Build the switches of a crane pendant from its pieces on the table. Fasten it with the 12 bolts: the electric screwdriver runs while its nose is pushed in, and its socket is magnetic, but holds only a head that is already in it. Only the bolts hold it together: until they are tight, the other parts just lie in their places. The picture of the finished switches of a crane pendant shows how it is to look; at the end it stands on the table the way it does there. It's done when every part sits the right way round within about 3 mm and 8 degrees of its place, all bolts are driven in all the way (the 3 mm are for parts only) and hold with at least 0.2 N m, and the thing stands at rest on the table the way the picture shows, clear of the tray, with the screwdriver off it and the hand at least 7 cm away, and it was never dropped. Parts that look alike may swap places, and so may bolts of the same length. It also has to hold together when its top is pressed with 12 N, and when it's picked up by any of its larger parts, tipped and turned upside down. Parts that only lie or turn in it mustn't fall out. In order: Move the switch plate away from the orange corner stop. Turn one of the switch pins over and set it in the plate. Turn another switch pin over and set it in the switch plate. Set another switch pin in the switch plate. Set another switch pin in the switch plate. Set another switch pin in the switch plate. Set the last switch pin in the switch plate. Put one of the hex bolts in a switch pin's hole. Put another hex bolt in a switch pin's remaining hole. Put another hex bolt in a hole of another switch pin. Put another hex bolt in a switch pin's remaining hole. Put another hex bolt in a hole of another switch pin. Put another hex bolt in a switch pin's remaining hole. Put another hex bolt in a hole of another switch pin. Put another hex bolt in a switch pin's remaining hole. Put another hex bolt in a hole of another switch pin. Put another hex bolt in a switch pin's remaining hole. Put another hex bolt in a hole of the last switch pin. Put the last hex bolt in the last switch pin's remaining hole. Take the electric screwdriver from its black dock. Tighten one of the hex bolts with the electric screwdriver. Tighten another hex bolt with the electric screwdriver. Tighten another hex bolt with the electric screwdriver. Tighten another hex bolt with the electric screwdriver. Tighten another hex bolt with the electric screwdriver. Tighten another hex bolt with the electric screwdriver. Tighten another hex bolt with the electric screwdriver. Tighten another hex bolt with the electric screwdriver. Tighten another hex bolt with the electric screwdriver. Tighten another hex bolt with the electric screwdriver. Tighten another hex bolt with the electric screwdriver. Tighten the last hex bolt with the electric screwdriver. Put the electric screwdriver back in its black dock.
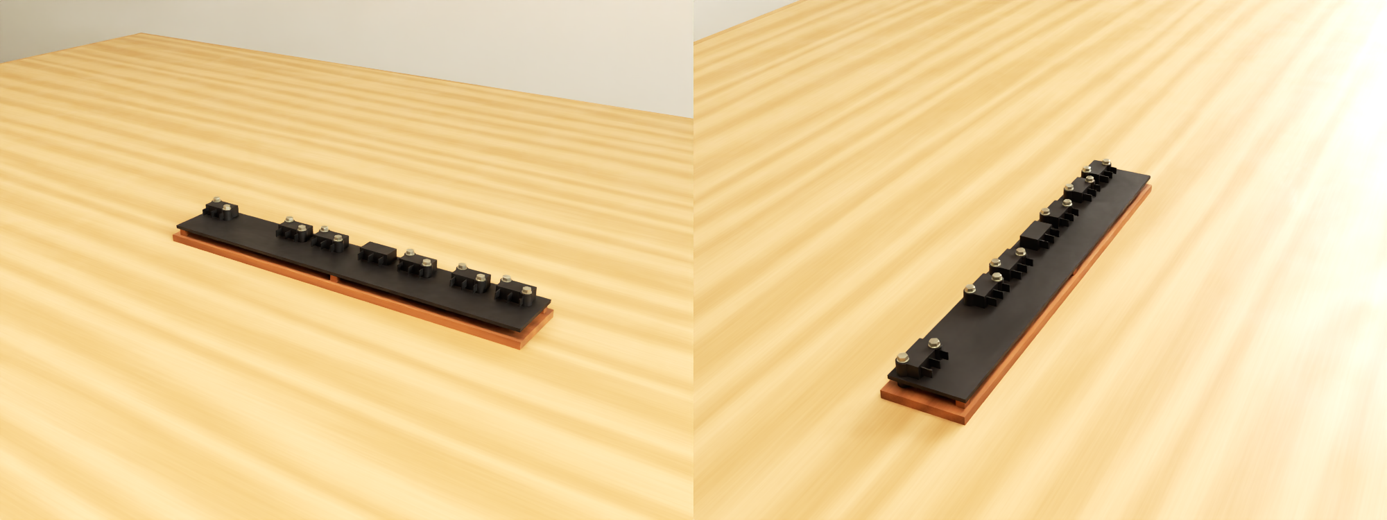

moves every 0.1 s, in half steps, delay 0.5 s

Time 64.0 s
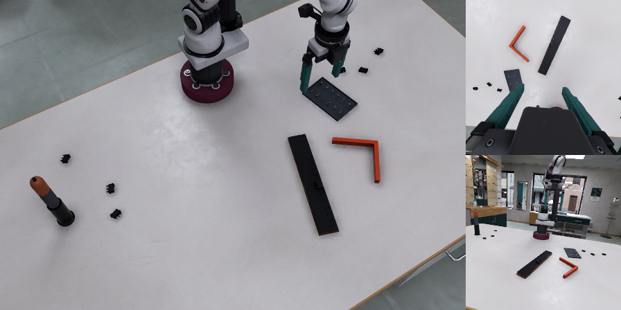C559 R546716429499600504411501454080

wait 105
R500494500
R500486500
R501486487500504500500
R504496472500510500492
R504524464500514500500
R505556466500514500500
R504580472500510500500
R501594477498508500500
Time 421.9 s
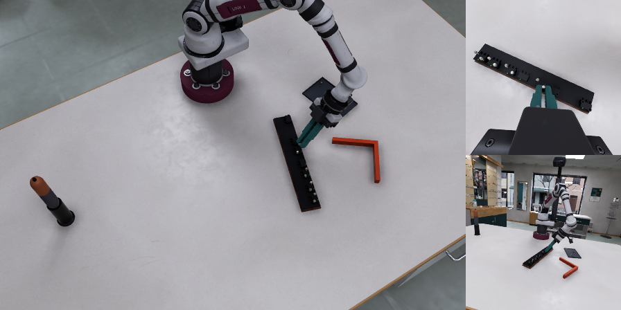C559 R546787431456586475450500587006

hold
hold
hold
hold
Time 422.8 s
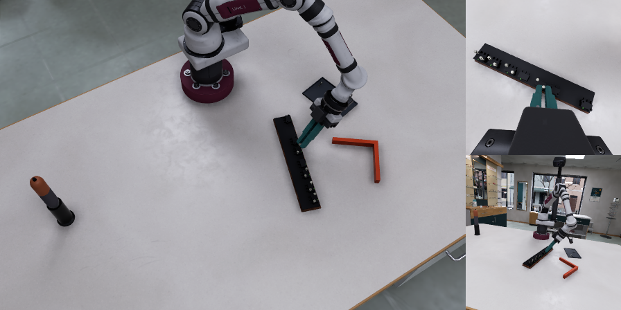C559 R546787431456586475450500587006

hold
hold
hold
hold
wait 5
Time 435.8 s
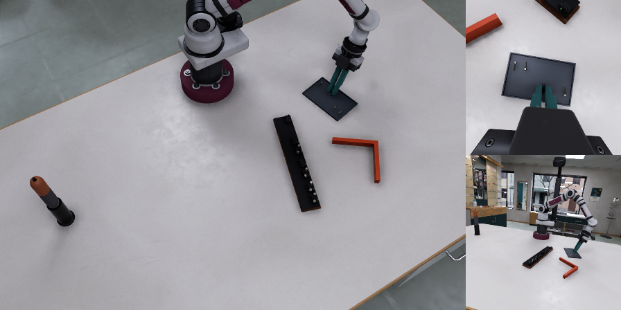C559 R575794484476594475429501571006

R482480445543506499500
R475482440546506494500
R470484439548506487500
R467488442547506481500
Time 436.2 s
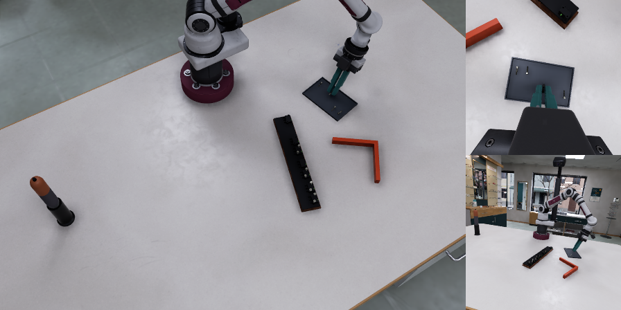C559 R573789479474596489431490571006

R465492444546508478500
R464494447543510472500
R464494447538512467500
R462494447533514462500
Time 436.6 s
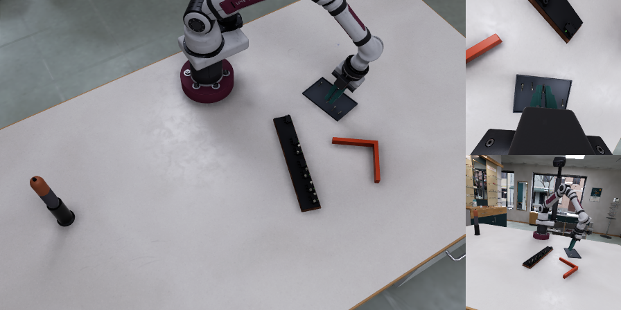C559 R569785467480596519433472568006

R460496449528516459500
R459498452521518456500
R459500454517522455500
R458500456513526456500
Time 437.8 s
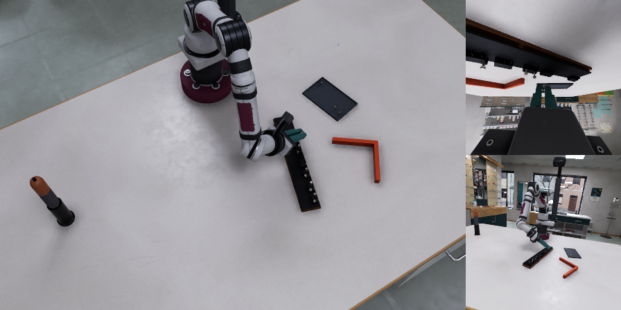C559 R544782436566553552443492581006

R500508498
R500504500500500500500
R500502500
hold
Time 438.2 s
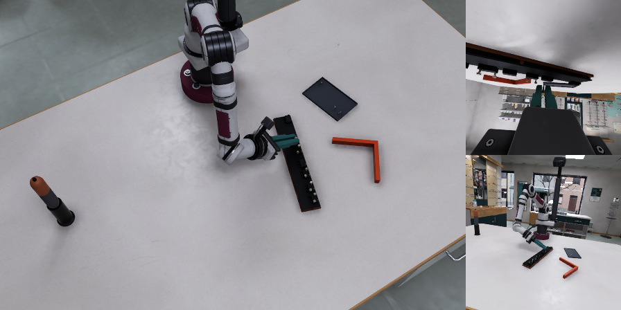C559 R540784434576547544450499587006

hold
hold
hold
hold
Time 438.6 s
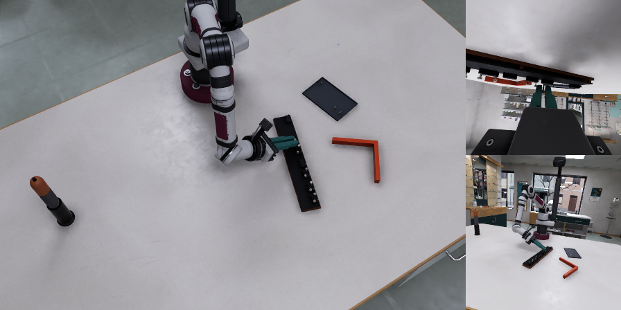C559 R540785433577547544451499587006

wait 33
R500502500
hold
hold
R500502500
hold
hold
hold
hold
R500502500
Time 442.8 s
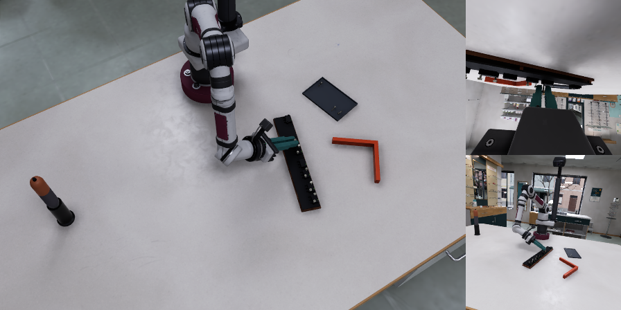C559 R540785433577547544451499587006

hold
hold
hold
hold
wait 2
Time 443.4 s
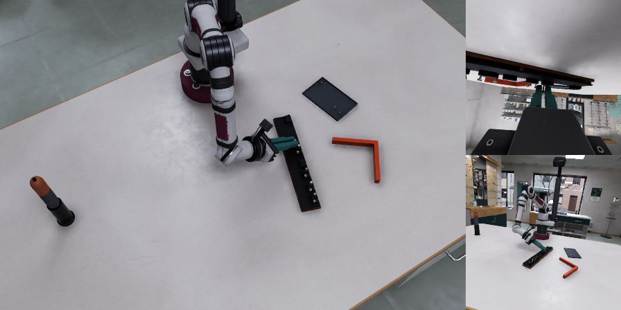C559 R540786433577547544451499587006

R500502500
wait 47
R500502500500500500506
hold
hold
hold
hold
R500494502500498500500
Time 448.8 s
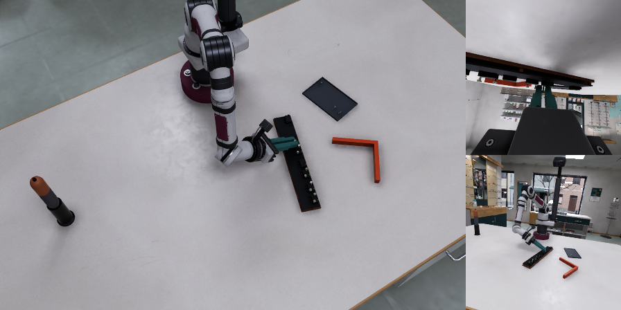C559 R540786433577547544451499587006

R502484502498496498500
R506482507493488497500
R511484512491478496500
R514486517489468494500
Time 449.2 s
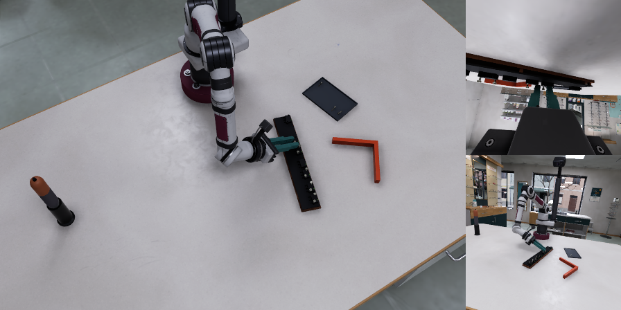C559 R540786433577547544451499587012

R517488521484462493500
R518490525482456494500
R520492524480452492500
R520494524479450490500
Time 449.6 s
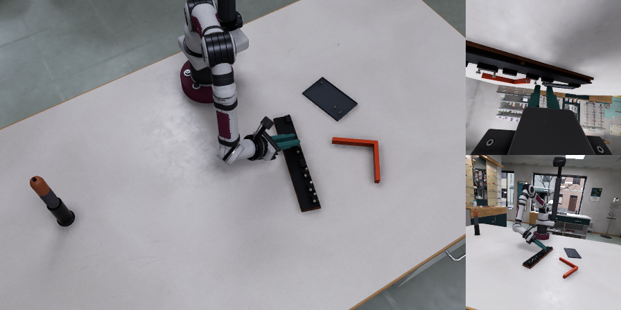C559 R542783435573547549443503582012

R518496527482450492500
R516496527482450492500
R518496527482450492500
R518498527484450493500
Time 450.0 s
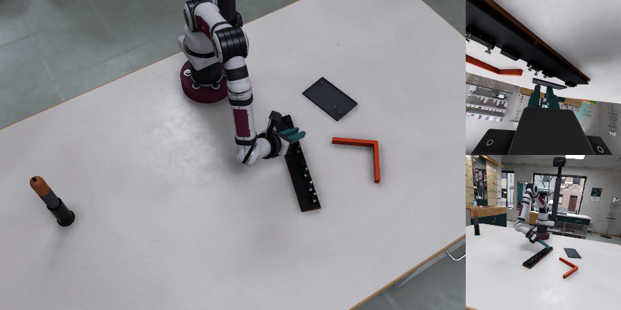C559 R545781440558552563421516559012

R517498529485450495500
R516498527485450495500
R516498525487448495500
R516500527487448497500
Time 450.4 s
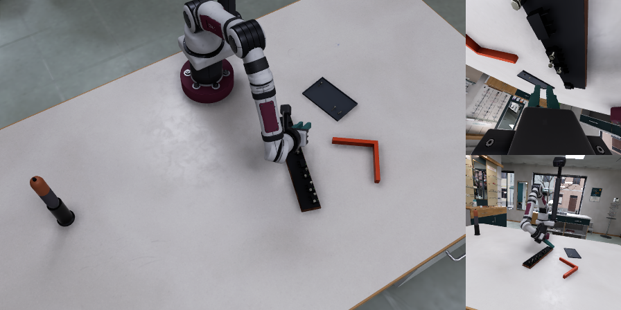C559 R548781445535559573407527524012

R516502527487448497500
R517502529487448497500
R515502530487448499500
R514502528488448501500
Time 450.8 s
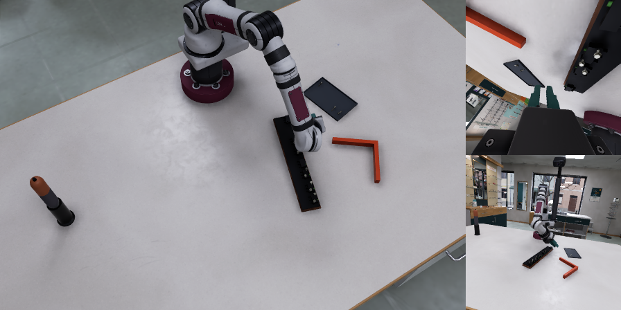C559 R551780450509566574406531484012

R514502528490448500500
R515500531490448502500
R513500532490448502500
R513500532488448503500
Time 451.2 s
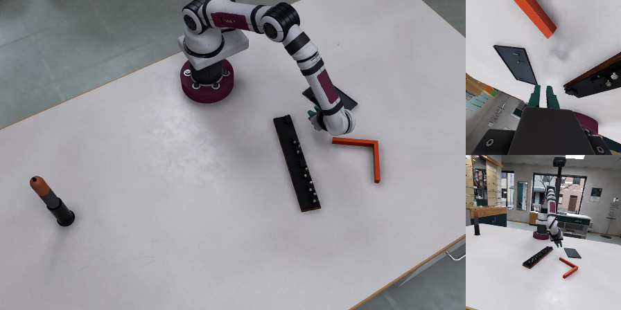C559 R555781456483573566420529447012

R513500532489448505500
R511500532489448506500
R511502532489448506500
R513504532489448506500
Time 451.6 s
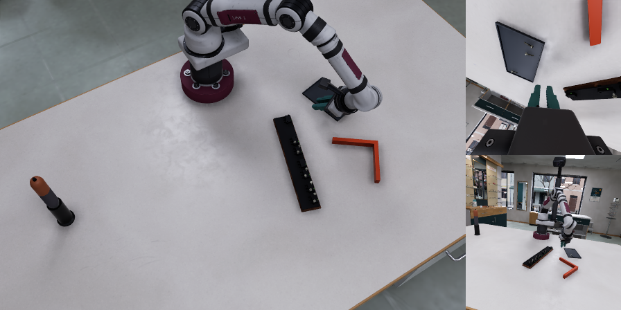C559 R558781461459577548447523419012

R513504532490448508500
R511504532490448510500
R511504532488448511500
R509508533487450513500
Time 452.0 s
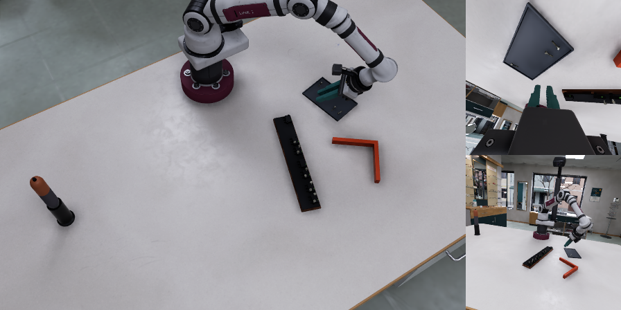C559 R561781468442578522481514403012

R510510535487450513500
R510512535487450513500
R508514537485452514500
R508518535485456514500
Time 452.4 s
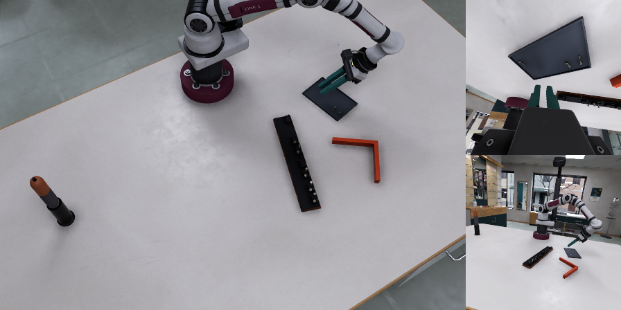C559 R565782475434574491519506402012

R504518530487462513500
R503516524490470508500
R502514518493478506500
R503512512495486505500
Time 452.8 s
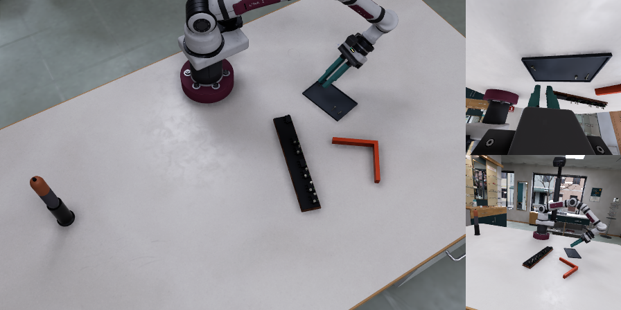C559 R567784482436565459553499415012

R503510505497492503500
R500508502
hold
hold
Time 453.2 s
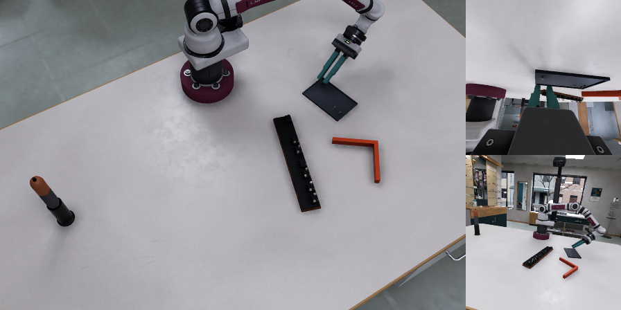C559 R568787488443556440571497430012

hold
hold
hold
hold
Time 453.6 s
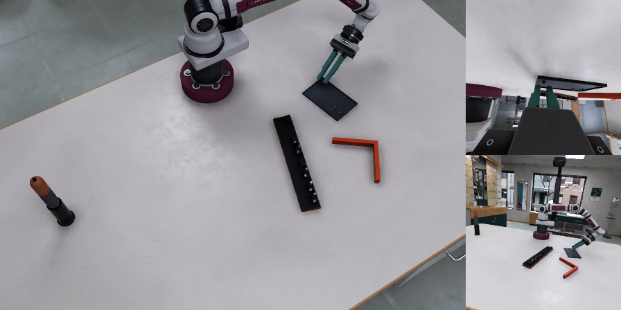C559 R569789489444554437574497432012

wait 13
R500504500
R500506502
R500506502
R500504500500500500497
R502502498502506500500
R502500498502512500500
R503500497500516500500
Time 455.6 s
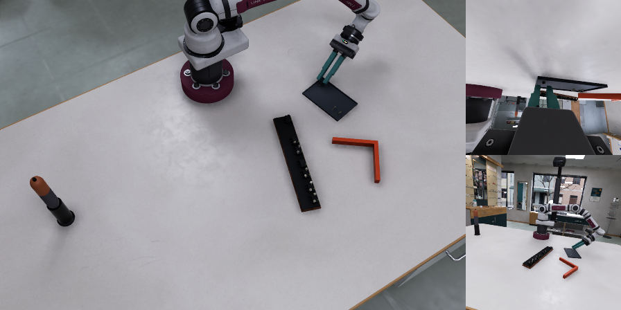C559 R569790489444554437574497432012

R503502497500514500500
R502504498500508500500
R500506500
R500506500
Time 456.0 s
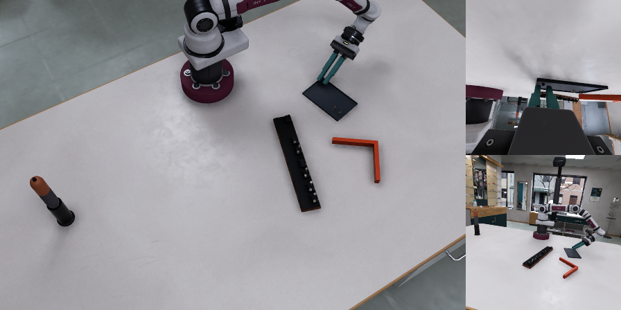C559 R569790489442555440571498429008

hold
R500502500
R500502500500500500497
hold
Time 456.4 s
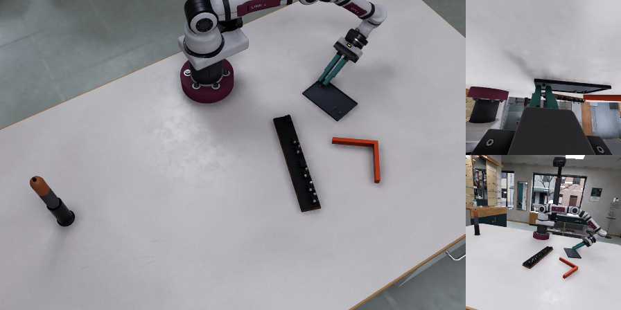C559 R569791488438555444566498425008

hold
hold
hold
hold
hold
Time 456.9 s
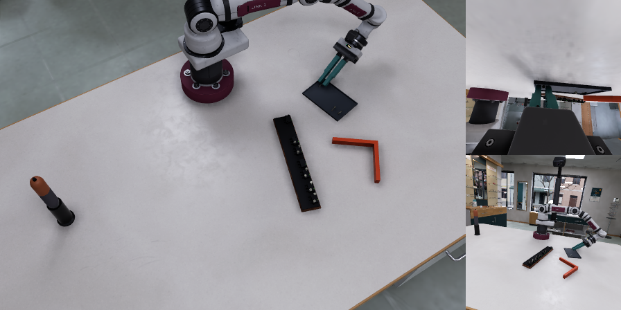C559 R569791488438555444566498425007

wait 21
R500496498502500500500
R499488494504500501500
R497484488513500503500
R496482482522500505500
R496482474530502508500
R495482468539502508500
R495482460544502505500
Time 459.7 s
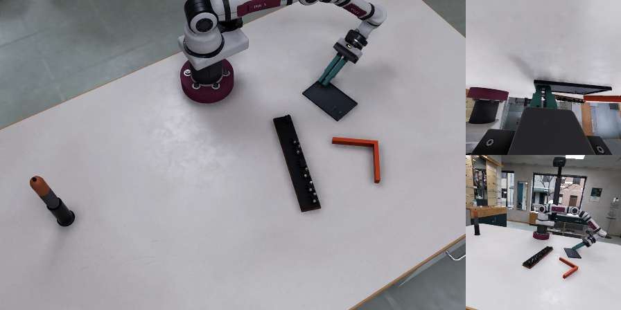C559 R569790488438555445566499425006

R494482454547502500500
R492486453550502495500
R488488454549502491500
R485490452548504485500
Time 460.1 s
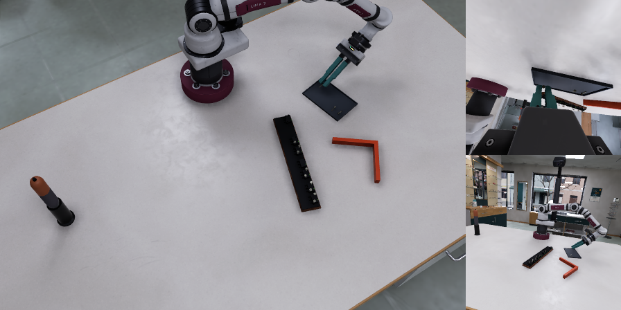C559 R568787482435563458565518426006

R483490452547504481500
R481492453544504478500
R479492451541506473500
R477492452538508469500
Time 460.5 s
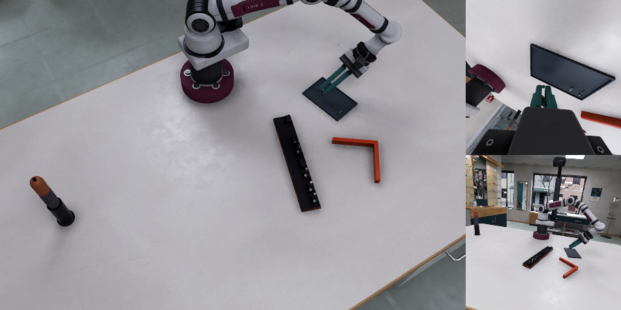C559 R567785472437576485565542436006

R475494452533510466500
R473496451528512461500
R468496448524514458500
R466496446517514455500
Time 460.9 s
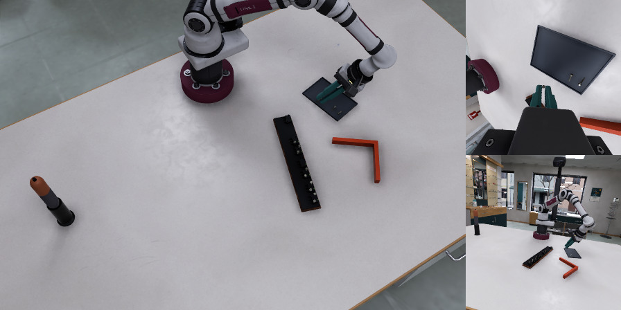C559 R563784462451586514571549449006

R463498445511516455500
R462500447501518459500
R459502452496518464500
R462506459492514471500
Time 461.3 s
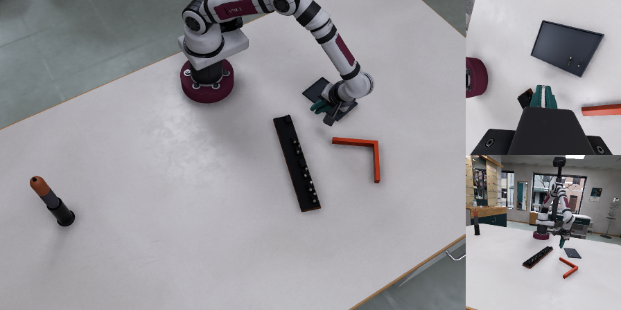C559 R557783451479590538579538453006

R468508468491512479500
R477510478491508486500
R485512487492506492500
R492512492
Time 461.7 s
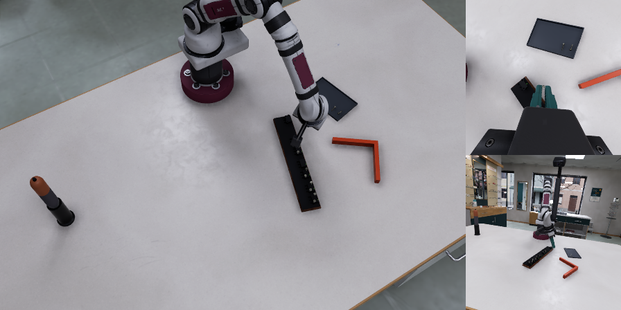C559 R548783440513590541581514443006

R497510497498500498500
hold
hold
hold
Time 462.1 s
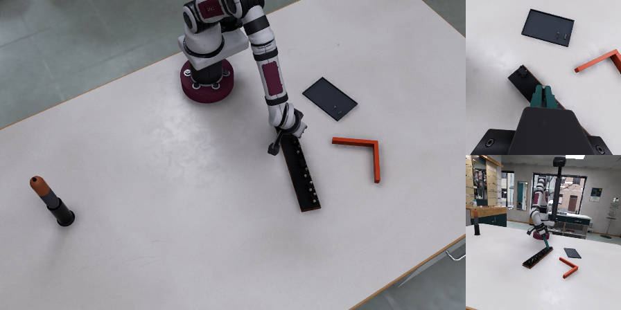C559 R543785434527590534578500437006

hold
hold
hold
hold
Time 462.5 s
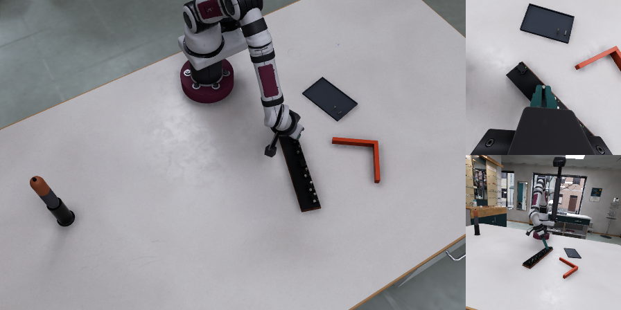C559 R543786434528590533578499437006

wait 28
R500502500
R498504500
R498504500
R500504500
hold
hold
R500504500
hold
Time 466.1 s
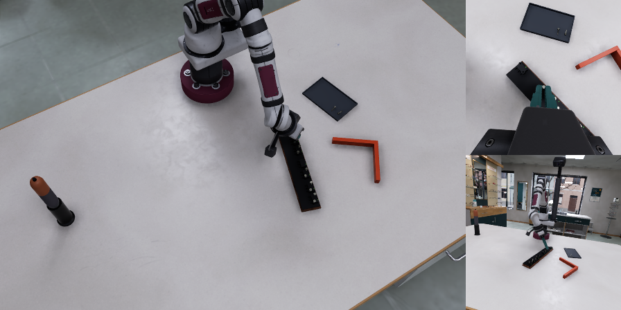C559 R542786434528590533578499437006

hold
hold
R500502500
hold
